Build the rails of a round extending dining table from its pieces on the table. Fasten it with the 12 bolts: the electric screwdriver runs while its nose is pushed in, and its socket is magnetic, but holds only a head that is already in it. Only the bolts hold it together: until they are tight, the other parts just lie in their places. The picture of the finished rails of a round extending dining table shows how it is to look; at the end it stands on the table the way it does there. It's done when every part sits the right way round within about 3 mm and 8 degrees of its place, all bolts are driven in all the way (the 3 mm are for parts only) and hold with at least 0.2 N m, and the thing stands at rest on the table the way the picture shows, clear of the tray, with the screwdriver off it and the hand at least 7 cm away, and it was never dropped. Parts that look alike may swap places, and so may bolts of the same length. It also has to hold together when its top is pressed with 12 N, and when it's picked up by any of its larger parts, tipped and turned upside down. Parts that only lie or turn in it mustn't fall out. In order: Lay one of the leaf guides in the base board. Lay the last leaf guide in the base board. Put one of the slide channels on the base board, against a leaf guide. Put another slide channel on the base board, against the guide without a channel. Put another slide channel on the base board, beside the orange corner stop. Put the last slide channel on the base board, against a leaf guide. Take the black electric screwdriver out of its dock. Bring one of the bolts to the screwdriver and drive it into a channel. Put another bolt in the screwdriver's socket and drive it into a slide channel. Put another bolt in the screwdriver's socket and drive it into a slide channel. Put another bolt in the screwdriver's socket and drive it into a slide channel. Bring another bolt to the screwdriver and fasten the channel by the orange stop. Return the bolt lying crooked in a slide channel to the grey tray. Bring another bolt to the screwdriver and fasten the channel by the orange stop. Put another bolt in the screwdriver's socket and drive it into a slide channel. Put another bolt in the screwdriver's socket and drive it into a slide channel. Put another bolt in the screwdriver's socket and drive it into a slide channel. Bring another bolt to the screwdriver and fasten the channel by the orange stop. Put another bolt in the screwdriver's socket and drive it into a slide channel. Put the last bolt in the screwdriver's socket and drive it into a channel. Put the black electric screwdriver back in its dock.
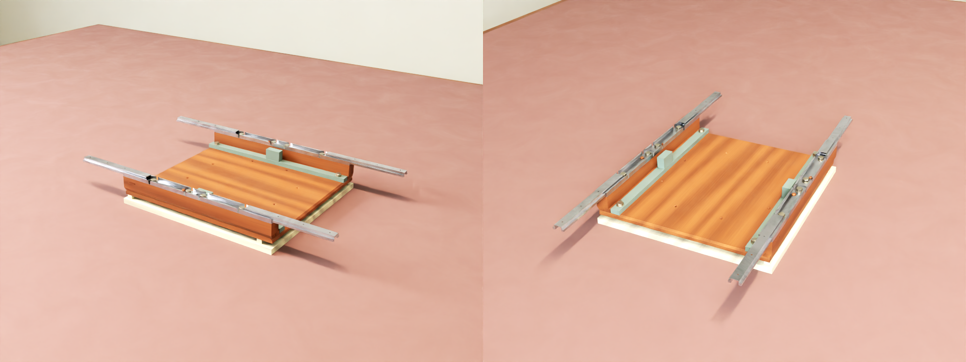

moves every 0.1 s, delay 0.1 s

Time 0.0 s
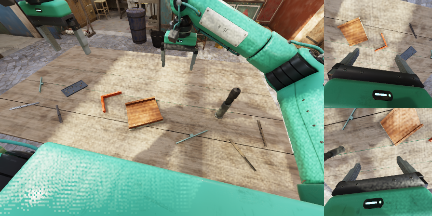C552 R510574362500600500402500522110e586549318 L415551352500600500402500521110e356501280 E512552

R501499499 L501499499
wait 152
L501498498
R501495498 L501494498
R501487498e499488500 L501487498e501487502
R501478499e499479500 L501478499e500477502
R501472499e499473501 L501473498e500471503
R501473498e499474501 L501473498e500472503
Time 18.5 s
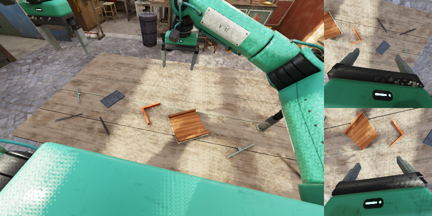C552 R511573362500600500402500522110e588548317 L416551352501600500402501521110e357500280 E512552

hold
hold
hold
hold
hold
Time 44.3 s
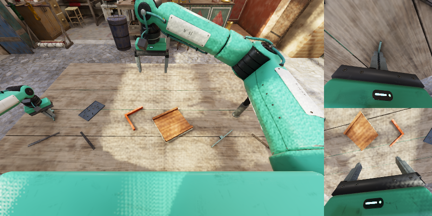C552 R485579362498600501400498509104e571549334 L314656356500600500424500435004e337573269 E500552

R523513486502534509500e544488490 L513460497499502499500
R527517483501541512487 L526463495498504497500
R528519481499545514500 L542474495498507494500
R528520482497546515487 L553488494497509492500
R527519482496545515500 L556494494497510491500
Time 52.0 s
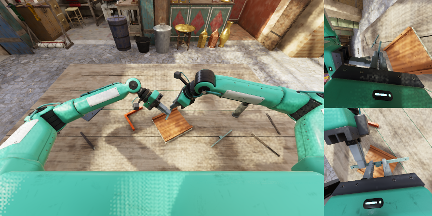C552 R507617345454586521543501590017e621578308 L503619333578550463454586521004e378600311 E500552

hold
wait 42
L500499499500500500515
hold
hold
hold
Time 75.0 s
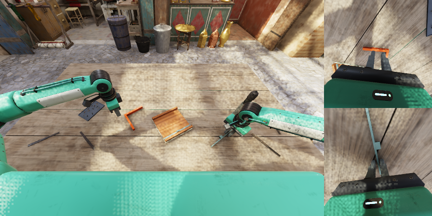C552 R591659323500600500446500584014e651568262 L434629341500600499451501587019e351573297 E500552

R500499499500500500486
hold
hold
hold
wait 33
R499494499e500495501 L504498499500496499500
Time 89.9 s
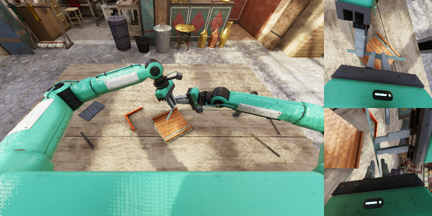C552 R514620356422550538455414522019e636578290 L510618344545587478457500410017e397584328 E500552

R501498497 L499499499
R509493493
R520487489499501500500 L497498500501501501500
R532483484497502500500 L492495503503503502500
R541486480493504500500 L489498506507508505500
R548496479485508499500 L488517509512516510500
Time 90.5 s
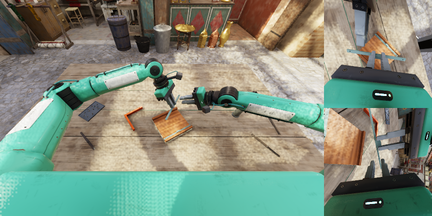C552 R524615351423551538455414525019e645571277 L508617345543588479454501411017e397582328 E500552

R551507479478512498504 L489538510516523515500e517492508
R551514479475515497500 L490549512518527518500
R551516478475518496500 L490549512516527518500
R552518478475519496500 L491544509512524516500
R553518477475520496500 L492536506509518512500
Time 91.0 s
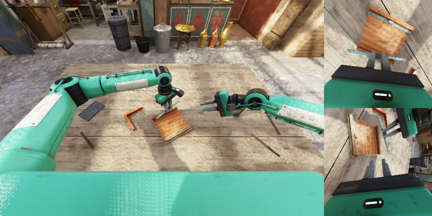C552 R551620340435568532465434567023e652564256 L502638351510599493420504441017e407580332 E500552

R554518477476522495500 L495528504505510508500e513503502
R553517477477523494500 L498519502502504503500
R553516477478523494500 L500509501501501501500
R553516476480524493500 L499503499
R552515476481525492500
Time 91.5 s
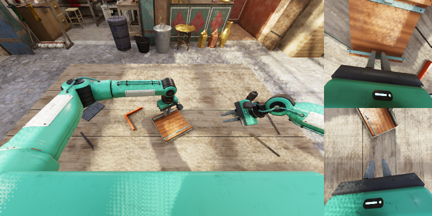C552 R579629328452585523495471596023e654559238 L501649354500600499412499452017e411582333 E500552

R551514477482525492504
R552514478483526492500e499496479
R553514478485526491500
R554514478486527490500
R554512479487527490500
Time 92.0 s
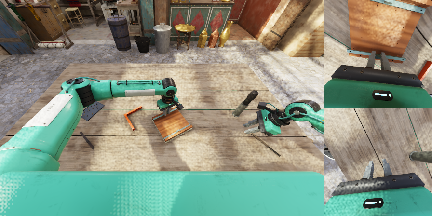C552 R604635317471595514534497594027e654554228 L501648353500600499412499452017e411581333 E500552

R555514477489528489500e499497486
R553514477490527489500
R550516479492526489500
R543519482493523490500
R526519490497514493500
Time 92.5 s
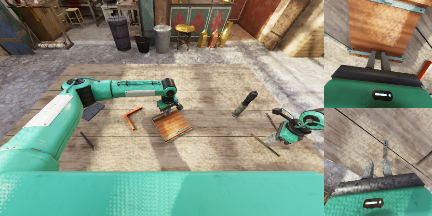C552 R632645306493600502575504566027e653552221 L501649354500600499412499452017e411582333 E500552

R511517496499506496500
R502509499
hold
R499499500
hold
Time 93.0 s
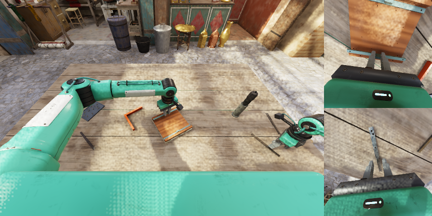C552 R640652303500600500584500555027e653553222 L501649354500600499412500452017e411582333 E500552

hold
hold
hold
hold
R499498499
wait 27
L499502500
L498508500
L497511500
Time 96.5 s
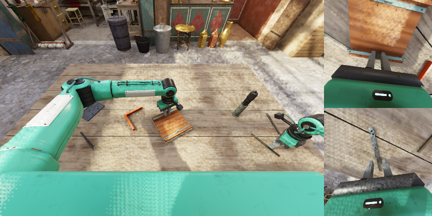C552 R640651303500600500584500555027e653552222 L501650354500600499412499452017e411582333 E500552

L498509500500501499500
L499505500
R499499499 L499504499
L499503500
hold
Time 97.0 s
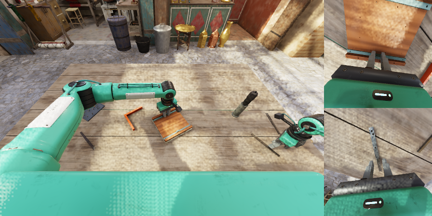C552 R640651303500600500584500555027e653552222 L500654354500600499412500453017e411584332 E500552

hold
L498500498
L499500498
hold
L500500499
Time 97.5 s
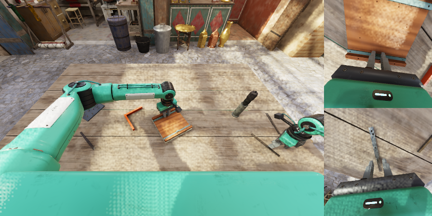C552 R640651303500600500584500555027e653553222 L501654354501600500412501453017e411585332 E500552

L499500499
L498501499
hold
L499502500
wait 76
R499500499500500500503
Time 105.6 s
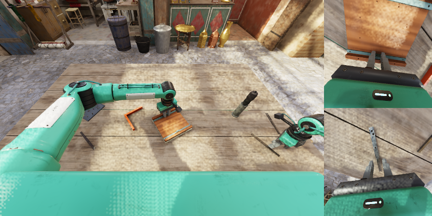C552 R640651304500600500584500555027e653553223 L501654354501600499412500453017e411585332 E500552

R501506496
R504513492500499500492
R503516493
R501516495
R499511498
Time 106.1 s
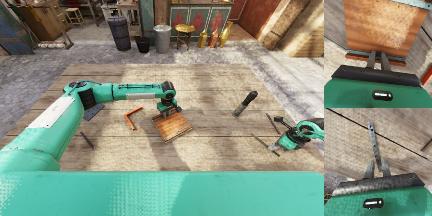C552 R641656301500600500583500556022e653553223 L501654354501600499412500453017e411585332 E500552

R499505499
R499501499
hold
R499499499500500500478
hold
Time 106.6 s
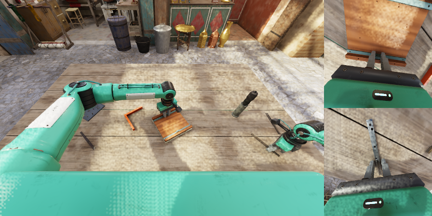C552 R641660301500600500583500556020e654553225 L501654354501600499412500453017e411585332 E500552

hold
hold
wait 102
R499497499 L498502499500500500514
R499488499 L498502499500500500511
R496476500500500501500 L499498499
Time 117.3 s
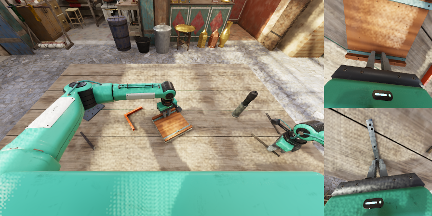C552 R641659301500600500583501556010e654553224 L500655354500600499412500453028e411585332 E500552

R487464503500501503500e498499487 L499490499
R475459505500502506500 L499479499500502499500e498487503
R460470506499503511500e500503499 L498469499500512495500
R447484508499505515500 L498466498501524491500
R440494509499505517500 L497476497503534488500e476492495
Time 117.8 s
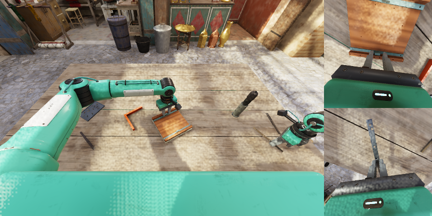C552 R629642303488599499584510553010e653552220 L500645354505600499407504463028e406579333 E500552

R437494510499505517500e503508520 L497483498506541485500
R438494510499505517500 L496489496508543484500
R438493510498506517500 L496489496510543484500e471504488
R439492511498506518500 L496487497513543484500
R440493512498505517500 L496488497515541485500
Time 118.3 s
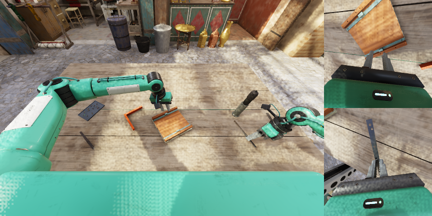C552 R600640309462592499583535545010e654555229 L499638353528596499408527530028e394579328 E500552

R442494511498504517500 L496489496518540485500
R443493511497504517500 L496487497520539484500
R442492511497505518500 L496487496522539484500e475507484
R441490513496505519500 L496487497525537484500
R440488516495505522500e494515539 L496487497527536484500
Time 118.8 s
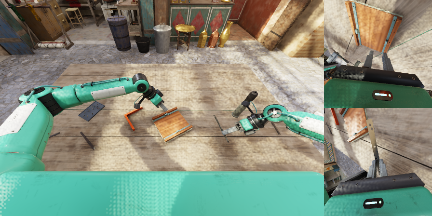C552 R567637316433574500569563535010e654563247 L497631351556583499469522593028e378584319 E500552

R441486518494505524500 L495487497529534484500
R443485520493506527500 L496486498531532484500
R445485520492505530500 L496486497532530484500
R449483521491505532500 L496486497534528484500
R453482521490504533500e479544532 L495487497536527484500
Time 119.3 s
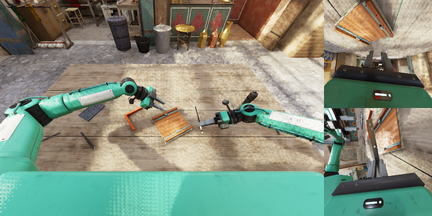C552 R540631325408540499539590521010e650574263 L496625351576565499522475594028e370590311 E500552

R456483521490503533500 L495486497538524484500
R458483521490501532500 L495485496539522484500
R460483517491500527500 L495485497540520484500e495525479
R463484513494500520500 L497486497540517485500
R469488507497500512500 L507490497535513487500
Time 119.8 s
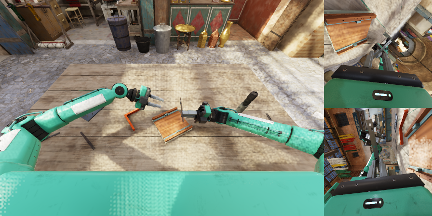C552 R515621337402481500481598502010e634601280 L493617349593538499536413534028e365605297 E500552

R478492503498501505500 L517496497527509490500
R489496501 L522501498516505494500
R497498500500500500500 L520503499507502497500
L511502499
hold
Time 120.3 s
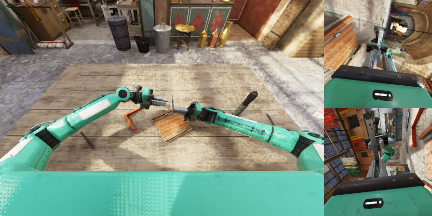C552 R507618339403474501474597500010e630605282 L501616349597526499526403500028e372614297 E500552

L500499499
hold
hold
hold
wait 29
L500499499500500500503
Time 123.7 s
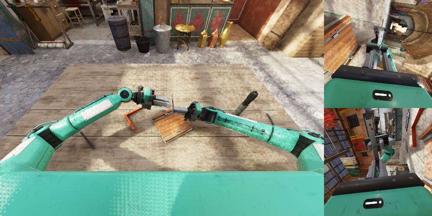C552 R507618339403474501474597500010e630605282 L502617349597526499526403499028e372614297 E500552

L504500498
L510502498500500500493e506499507
L515503498
L515504499499500501500
L511503499
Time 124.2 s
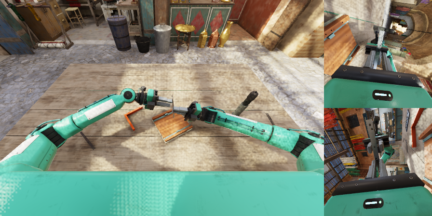C552 R507618339403474501474597500010e630605282 L506618348597526499526403500024e374614299 E500552

L505500499
hold
L499499498500500500476
hold
hold
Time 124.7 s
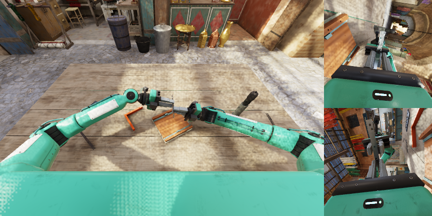C552 R507618339403474501474597500010e630605282 L508618348596526499526404501012e376614300 E500552

hold
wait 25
R500499499500500501515
hold
hold
hold
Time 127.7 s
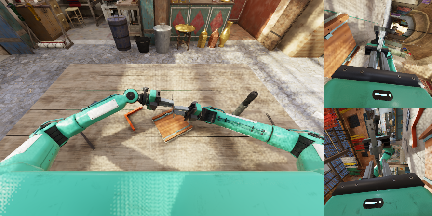C552 R507618339404473501473596500025e630605282 L508618348596527499527404501012e376614300 E500552

R501500499
R510502499
R521505499500500499500e509490494 L498499499
R536507495500500497500 L492498497502500502500
R546505491500500494500 L485497494504501505500
R548498484500500486500 L486503486509504513500
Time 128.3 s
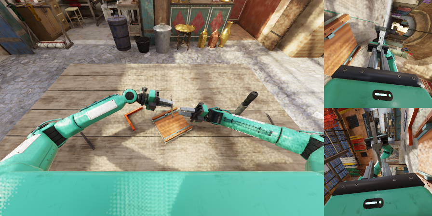C552 R521621337403478501478597500025e637599276 L505618347596530499530405498012e373612299 E500552

R547490478500500479500 L492511479515507520500
R546486474500499474500 L499516476518510525500
R546485472499499473500 L501518476518512527500
R547485472499500472500 L501518475518514527500
R547487473499500472500 L500517474516515527500
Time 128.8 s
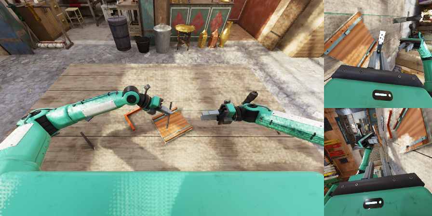C552 R544615325401517501517599498025e650575259 L504626337577563498559427467012e373601307 E500552

R551490477499500472500 L500517474515516527500
R556495482499500473504 L500517475513518527500
R558501489499500475500 L500516475511519527500
R559505495499500476500 L499515475509520528500
R556510503499500479500 L499513475507521527500
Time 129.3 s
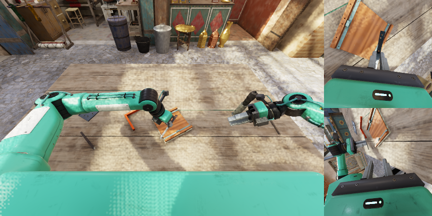C552 R572613316420560501560580496029e655557235 L504635324538592500568472432012e388590322 E500552

R555515509499500481500 L498513476505521526500
R553518513500499484500 L498517480503517521500
R552519515500500485500 L498521485501512515500
R552519515500500485500 L498522491500507508500
R552519515499500485504 L499519496500503504500
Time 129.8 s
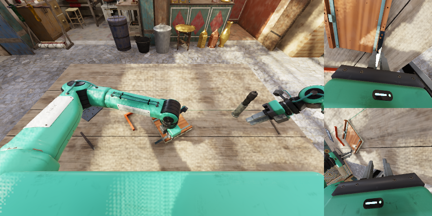C552 R603623322444583501583556495029e654555233 L503646314501600500548500412012e411584332 E500552

R554519515500500485500 L499511498
R555520516500500485500
R555520516500500486500
R556521516500501485500
R554519516500501485500
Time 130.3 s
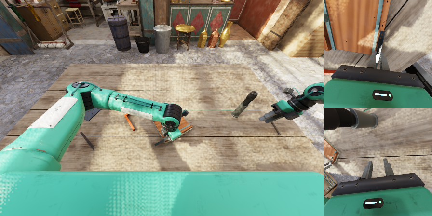C552 R630632329464593500593536494033e654558238 L503649314499600500548501412012e412585332 E500552

R554518516500500485500
R554519516500500486500
R554520516501500486504e497510523
R551520516501500486500
R545520515501500487500
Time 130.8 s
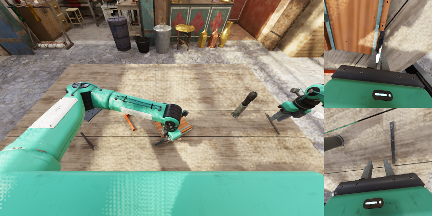C552 R662645338491600500599509493037e653565249 L503650314499600500548500412012e412586332 E500552

R529521510500500491497
R513519505500500495500e497507515
R503512502
R500503501 L499499499
hold
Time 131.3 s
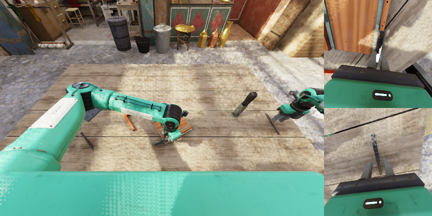C552 R670652341499600500600501493034e652567254 L503650314499600500548501412012e412586332 E500552

hold
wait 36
L499501500
L499504502500500499500
L499506502
L499506501
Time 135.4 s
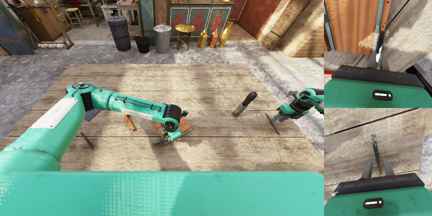C552 R670653341499600500600501493034e652567254 L503651314500600500548500412012e412587331 E500552

L499504500500500500500
hold
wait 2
L499501499
hold
L500501499
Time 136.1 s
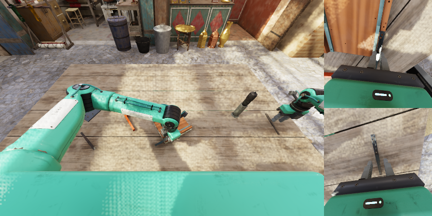C552 R670653341499600500600501493034e652567254 L503652315500600500548500412012e412587331 E500552

hold
L499501499
L499502499
hold
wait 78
R499499499500500500493
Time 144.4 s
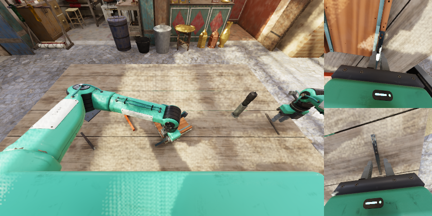C552 R670653341499600500600501493034e652567254 L503653315500600500548500412012e412588331 E500552

R499505503
R499513507500500499496
R498517507
R498516504
R499511500
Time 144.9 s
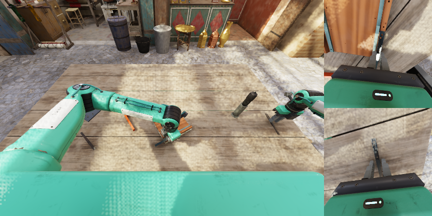C552 R670659344500600500600500493023e651571258 L503653315500600500548500412012e412587331 E500552

R499505499
R499501499
hold
R499499499500500500477
hold
hold
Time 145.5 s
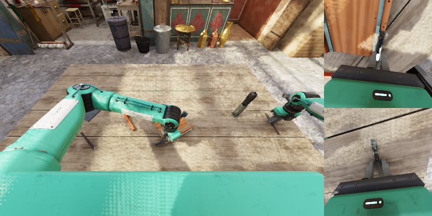C552 R670661344500600500600500493015e651571259 L503653315500600500548500412012e412588331 E500552

hold
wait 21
R499497500 L499502499500500500514
R499489500 L499502499500500500510
R498477500 L499500499
R493463497501497500500 L500489499
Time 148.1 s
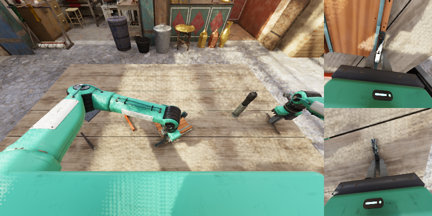C552 R670658344500600500600500493011e651571258 L503653315500600500548500412022e412588331 E500552

R485456493500492500500 L497478498500499500500
R473458490500485500500 L484474499500493500500
R461465487500478500500 L468477500500485500500
R455470485500474500500 L453488500500479500505
R452472484499472500500 L444497500500475500504
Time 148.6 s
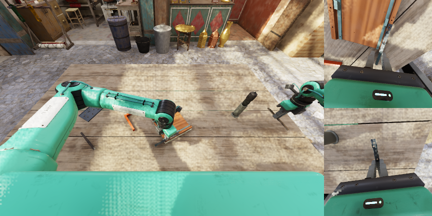C552 R655637339501600501597499523011e653562247 L491643315500600500563500423026e399583329 E500552

R453474484499472501500 L442501499500473500500
R452474486499472501500 L442501498500472500500
R451476488500472501500 L443501497500473500500
R449480491500473500500 L444501497500473500500
R446485494499473500500 L443502498500473500505
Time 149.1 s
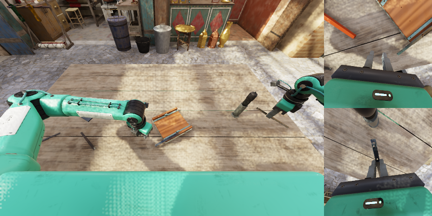C552 R633626333500600501577499564011e654560243 L465644315501600500591499458026e375583317 E500552

R444489497499474501500 L442503498500473500504
R445493502500477501500 L442503499500473501500
R445496505500479501500e495509532 L442502499500473501505
R445500509500480500500 L442502499500473500500
R446504511500482500500 L442503498500473500506
